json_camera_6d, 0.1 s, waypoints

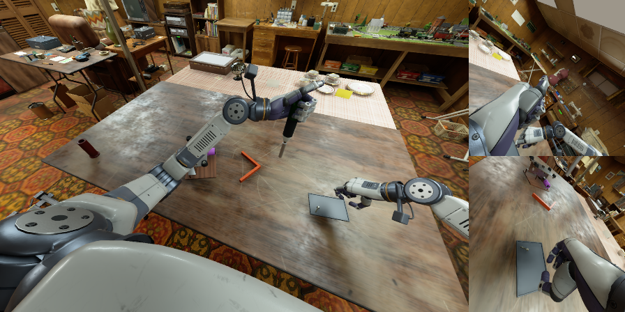R 417 172 612, 0 65 76, -69 -55 47, 9, tips 17 30 106, 18 64 108, 6 43 74, -10 40 66, -21 39 59. L 222 -108 407, 80 48 -35, -60 64 -48, 0, tips 54 -100 78, 23 -37 61, 5 -31 62, -11 -28 58, -28 -41 72. Base. Head 22 49. Camera 655, 0 -65 -76
{"right": {"position": [0.417, 0.172, 0.612], "rotation": [-0.721, 0.525, -0.451, -0.692, -0.550, 0.467], "gripper": 0.009, "thumb": [0.017, 0.030, 0.106], "index": [0.018, 0.064, 0.108], "middle": [0.006, 0.043, 0.074], "ring": [-0.010, 0.040, 0.066], "little": [-0.021, 0.039, 0.059]}, "left": {"position": [0.222, -0.108, 0.407], "rotation": [0.004, -0.596, -0.803, -0.597, 0.643, -0.480], "gripper": 0.000, "thumb": [0.054, -0.100, 0.078], "index": [0.023, -0.037, 0.061], "middle": [0.005, -0.031, 0.062], "ring": [-0.011, -0.028, 0.058], "little": [-0.028, -0.041, 0.072]}, "base": [0.000, 0.000, 0.000], "head": [0.384, 0.862]}

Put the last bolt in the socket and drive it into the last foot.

{"right": {"position": [0.411, 0.172, 0.612], "rotation": [-0.590, 0.613, -0.526, -0.807, -0.450, 0.382], "gripper": 0.009, "thumb": [0.017, 0.030, 0.106], "index": [0.018, 0.064, 0.108], "middle": [0.006, 0.043, 0.074], "ring": [-0.010, 0.039, 0.066], "little": [-0.021, 0.039, 0.059]}, "left": {"position": [0.222, -0.108, 0.407], "rotation": [0.020, -0.600, -0.800, -0.598, 0.634, -0.490], "gripper": 0.000, "thumb": [0.054, -0.099, 0.078], "index": [0.022, -0.039, 0.059], "middle": [0.005, -0.036, 0.056], "ring": [-0.011, -0.033, 0.055], "little": [-0.028, -0.041, 0.071]}, "base": [0.000, 0.000, 0.000], "head": [0.382, 0.862]}
